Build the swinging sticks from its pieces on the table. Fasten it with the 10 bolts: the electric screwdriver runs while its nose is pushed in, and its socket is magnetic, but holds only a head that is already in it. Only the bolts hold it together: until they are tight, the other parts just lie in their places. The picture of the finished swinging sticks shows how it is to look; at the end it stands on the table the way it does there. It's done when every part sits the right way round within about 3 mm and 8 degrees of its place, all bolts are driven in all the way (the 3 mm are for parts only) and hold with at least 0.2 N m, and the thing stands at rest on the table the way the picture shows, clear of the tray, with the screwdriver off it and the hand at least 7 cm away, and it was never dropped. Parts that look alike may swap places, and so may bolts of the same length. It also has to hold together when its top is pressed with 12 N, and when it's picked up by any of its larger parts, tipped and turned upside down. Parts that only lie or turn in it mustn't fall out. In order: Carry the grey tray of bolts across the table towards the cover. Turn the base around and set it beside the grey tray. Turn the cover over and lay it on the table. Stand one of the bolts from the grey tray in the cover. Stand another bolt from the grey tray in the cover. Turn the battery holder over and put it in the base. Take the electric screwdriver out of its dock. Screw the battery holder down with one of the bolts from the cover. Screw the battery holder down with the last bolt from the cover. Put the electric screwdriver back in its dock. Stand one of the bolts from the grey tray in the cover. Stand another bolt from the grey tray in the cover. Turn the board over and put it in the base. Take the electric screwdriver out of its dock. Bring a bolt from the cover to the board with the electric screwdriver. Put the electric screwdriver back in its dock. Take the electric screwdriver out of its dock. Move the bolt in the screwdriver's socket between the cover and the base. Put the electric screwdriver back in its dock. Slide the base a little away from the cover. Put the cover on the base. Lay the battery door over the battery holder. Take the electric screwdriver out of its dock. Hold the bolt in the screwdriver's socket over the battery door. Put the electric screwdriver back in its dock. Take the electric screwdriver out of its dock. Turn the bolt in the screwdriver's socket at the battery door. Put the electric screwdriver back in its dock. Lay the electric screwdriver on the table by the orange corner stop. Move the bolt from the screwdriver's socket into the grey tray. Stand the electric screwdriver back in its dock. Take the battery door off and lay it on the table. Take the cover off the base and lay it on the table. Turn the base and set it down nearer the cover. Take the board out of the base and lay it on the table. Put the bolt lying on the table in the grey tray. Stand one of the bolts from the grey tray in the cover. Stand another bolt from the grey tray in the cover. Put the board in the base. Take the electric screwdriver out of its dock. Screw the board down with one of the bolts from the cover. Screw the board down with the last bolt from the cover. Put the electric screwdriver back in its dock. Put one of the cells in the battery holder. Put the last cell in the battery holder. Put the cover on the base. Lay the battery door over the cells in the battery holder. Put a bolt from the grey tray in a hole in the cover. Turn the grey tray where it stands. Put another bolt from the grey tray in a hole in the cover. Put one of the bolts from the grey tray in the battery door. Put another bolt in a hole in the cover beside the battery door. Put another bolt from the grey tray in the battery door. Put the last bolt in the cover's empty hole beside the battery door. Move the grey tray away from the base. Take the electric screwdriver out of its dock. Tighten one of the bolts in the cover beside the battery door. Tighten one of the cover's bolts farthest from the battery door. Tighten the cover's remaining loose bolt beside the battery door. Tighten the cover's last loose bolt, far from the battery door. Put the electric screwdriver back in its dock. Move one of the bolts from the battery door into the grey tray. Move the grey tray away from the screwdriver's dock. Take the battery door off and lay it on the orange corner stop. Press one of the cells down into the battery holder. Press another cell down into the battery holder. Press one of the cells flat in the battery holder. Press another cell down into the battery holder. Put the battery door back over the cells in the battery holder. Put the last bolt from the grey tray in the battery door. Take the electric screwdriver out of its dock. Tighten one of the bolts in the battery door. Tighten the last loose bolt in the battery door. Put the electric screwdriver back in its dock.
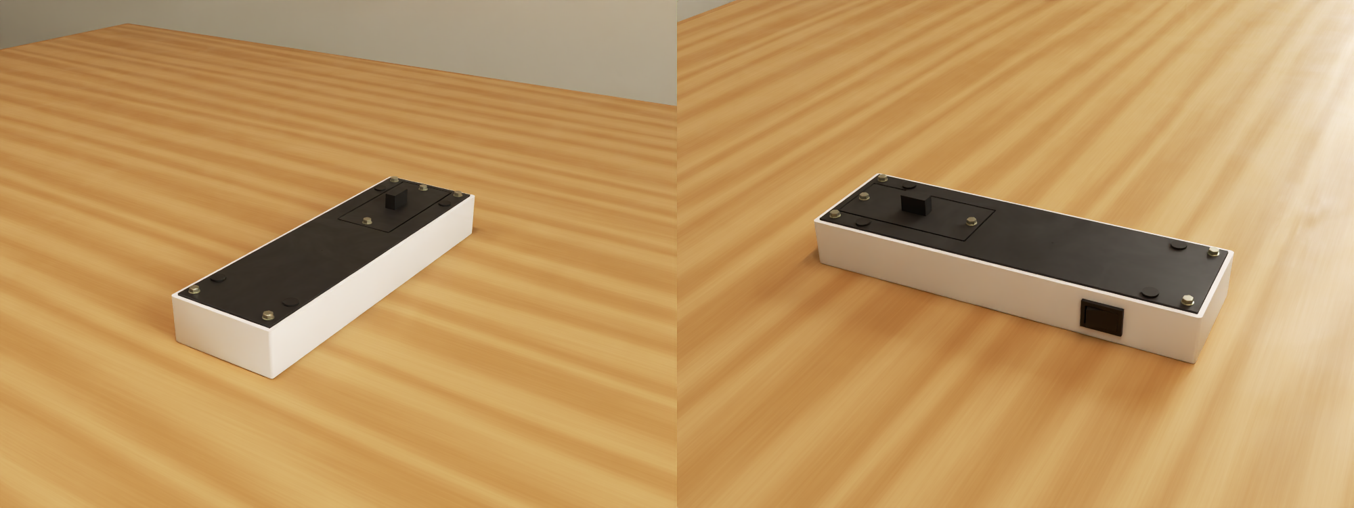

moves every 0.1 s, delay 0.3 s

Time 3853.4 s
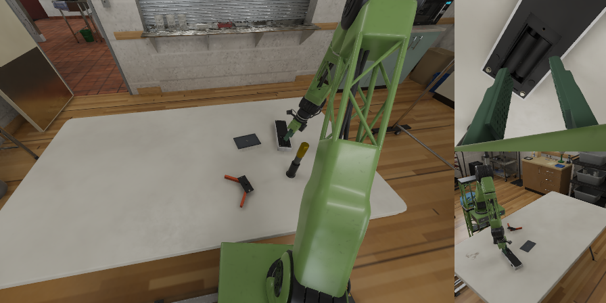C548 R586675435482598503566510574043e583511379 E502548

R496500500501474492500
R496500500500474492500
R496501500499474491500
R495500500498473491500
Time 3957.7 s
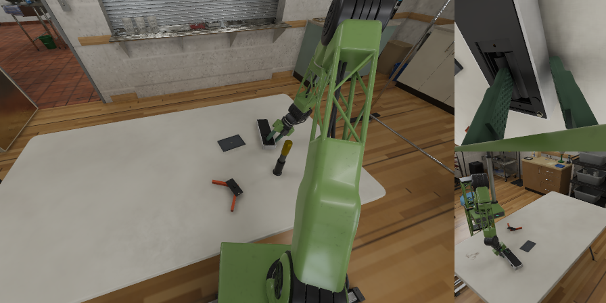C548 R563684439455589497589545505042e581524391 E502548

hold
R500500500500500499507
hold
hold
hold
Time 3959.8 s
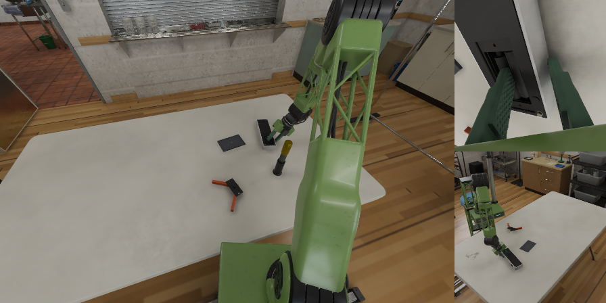C548 R564684439455589497589545505039e580523390 E502548

hold
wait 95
R501500500500500500514
R501500500500500500506
R500499500
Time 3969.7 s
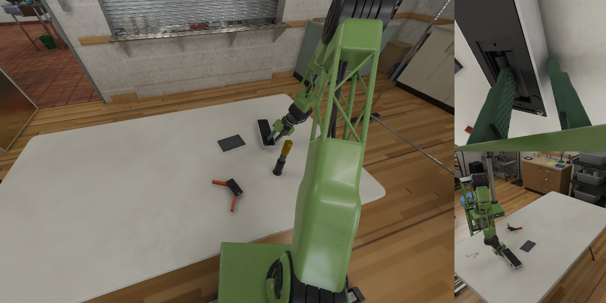C548 R564684439455589497589545505037e580523390 E502548

hold
R500500500
R500501500
hold
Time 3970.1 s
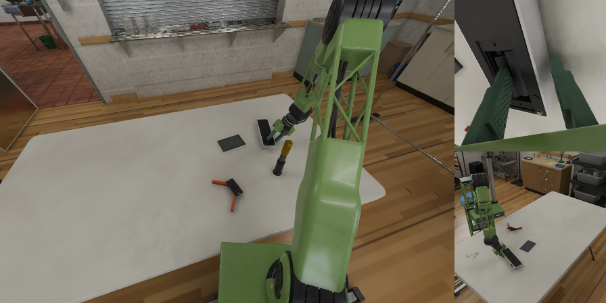C548 R564683439455589497589545505043e581523390 E502548

R499501500
R499502500
hold
R500501500
hold
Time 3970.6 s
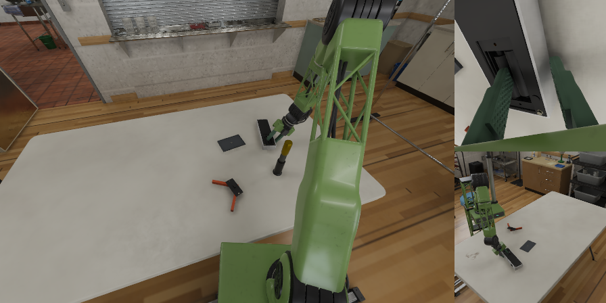C548 R564684439455589497589545505043e580523390 E502548

hold
hold
hold
hold
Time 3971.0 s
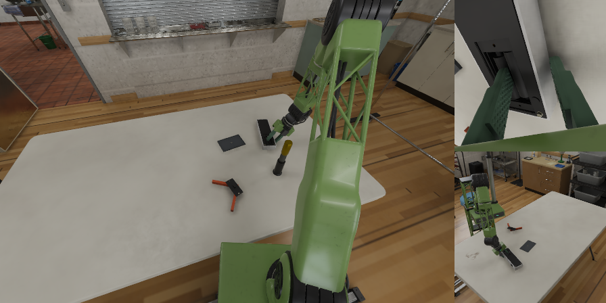C548 R564684439455589497589545505043e580523391 E502548

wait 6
R500500500500500500494
hold
hold
hold
hold
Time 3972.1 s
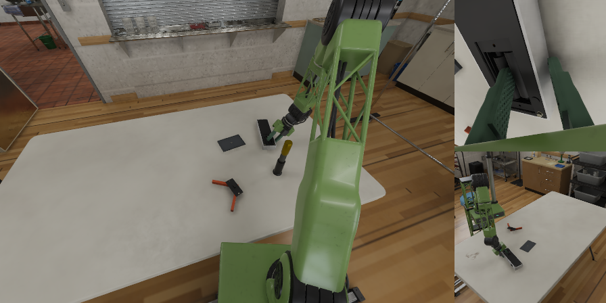C548 R564684439455589497589545505039e580523391 E502548

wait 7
R500499500
hold
hold
hold
R501499500
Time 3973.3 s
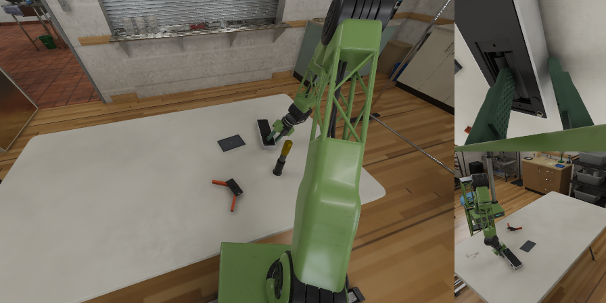C548 R564684439455589497589545505039e580523391 E502548

hold
hold
hold
hold
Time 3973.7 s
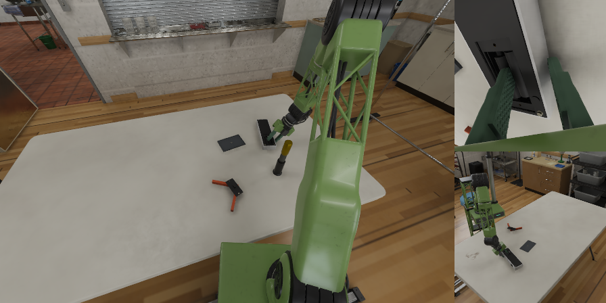C548 R564684439455589497589545505038e580523390 E502548

hold
hold
hold
hold
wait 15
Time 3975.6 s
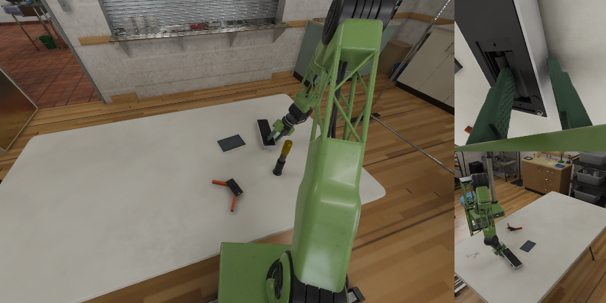C548 R564684439455589497589545505038e581523390 E502548

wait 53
R500500500500500500505
hold
hold
hold
R500499500
R501498500
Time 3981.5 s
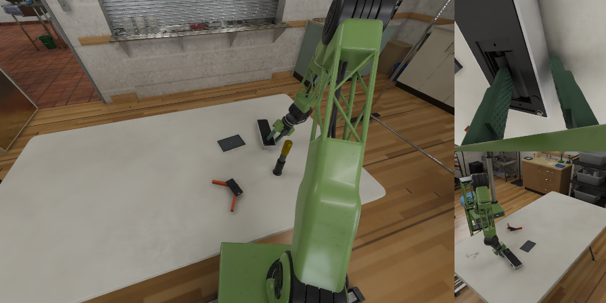C548 R564684439455589497589545505043e581523390 E502548

R501497500
R502497500
hold
hold
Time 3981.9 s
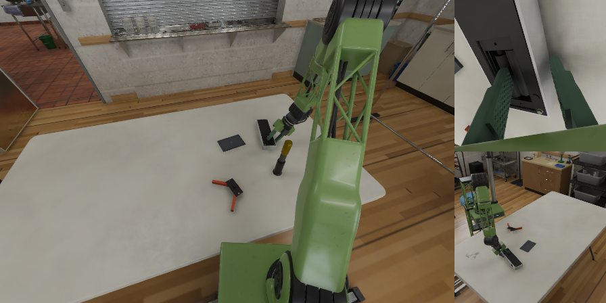C548 R564683439455589497589545505043e581523390 E502548

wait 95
R500499500
R503491500
R506482499500500500504
R504481497501497495500
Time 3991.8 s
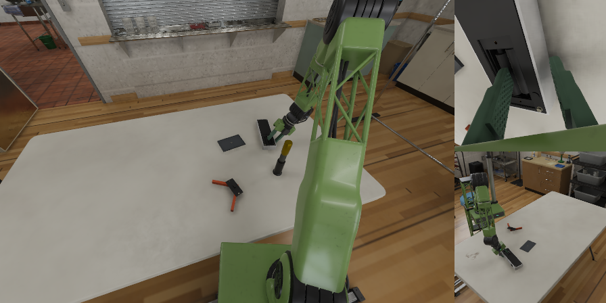C548 R564683439455589497589545505043e581522390 E502548

R499487497501494489506
R494494495500491483500
R492500492499489480507
R490502492499489480500
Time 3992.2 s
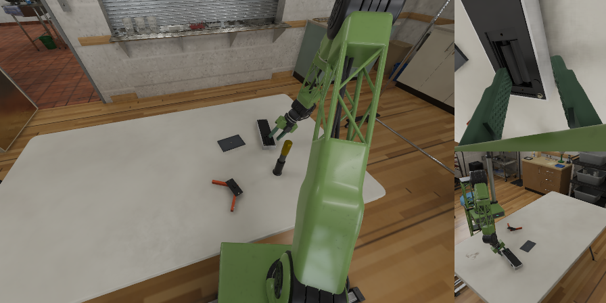C548 R566677438458591497590542507047e580518385 E502548

R492501494499490482500
R495499496499492485500
R496499498499494489500
R497500499499496493500
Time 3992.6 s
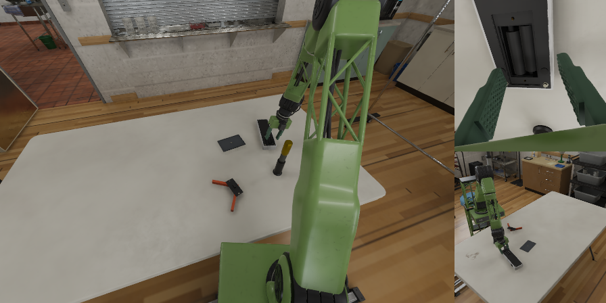C548 R563676435484598492596517521060e566512383 E502548

R499501499499498496500
hold
hold
hold
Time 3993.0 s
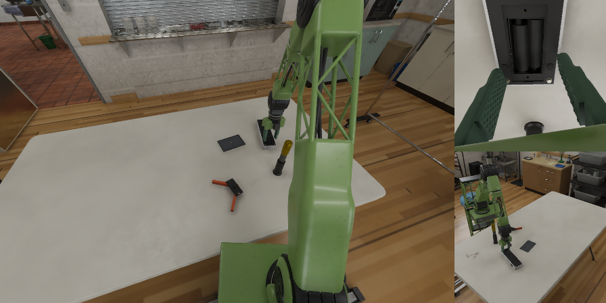C548 R561676434502599490596501530060e557511383 E502548

hold
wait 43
R499500500500496500500
R499500500500490499500
R498499500500484499500
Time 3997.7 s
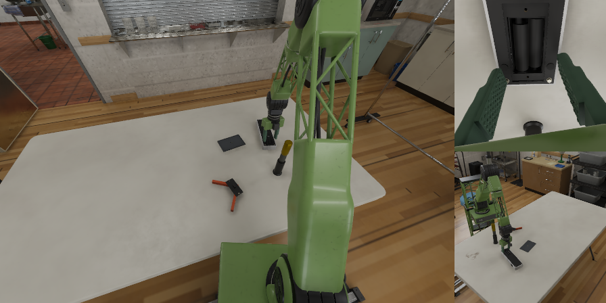C548 R561676434504599490595500530060e556511383 E502548

R498499501499478499500
R498500501499474498500
R497501502499473498500
R496500501498473498495
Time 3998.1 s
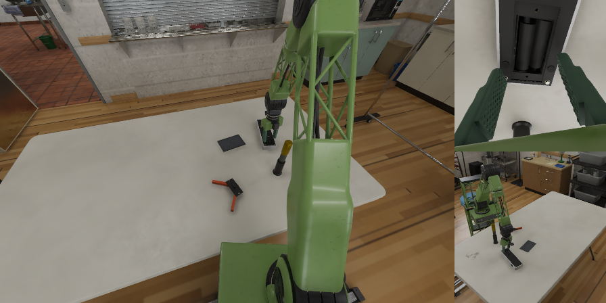C548 R560676434507599490588499548060e555511383 E502548

R497500501498473498500
R498499501498473498500
R498499501497473497500
R496500502497473497500
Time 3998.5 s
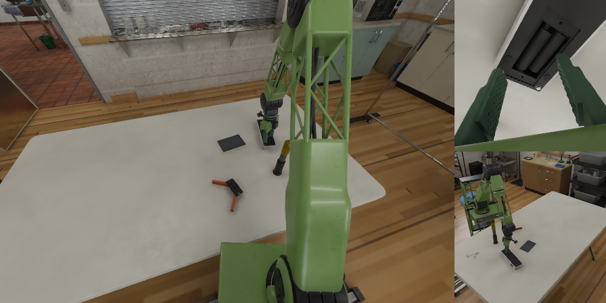C548 R559676434513599492561498579055e551511383 E502548

R496500501496473497500
R498499501496473497497
R497499501496473497500
R497498501495473497500
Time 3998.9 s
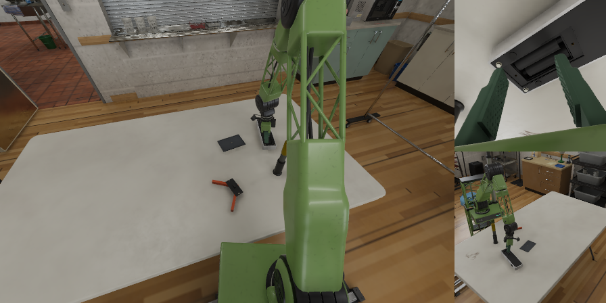C548 R558676435520598495523500597055e548511383 E502548

R497498501494473497500
R498500501494474497500
R498500501494474496500
R497499501493474496496
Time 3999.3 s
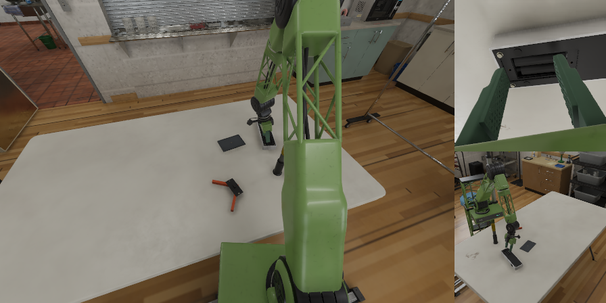C548 R557675435526597498480507598052e544511383 E502548

R497499501493474496500
R498499501492474496500
R497499500492474496500
R496500500492474496495
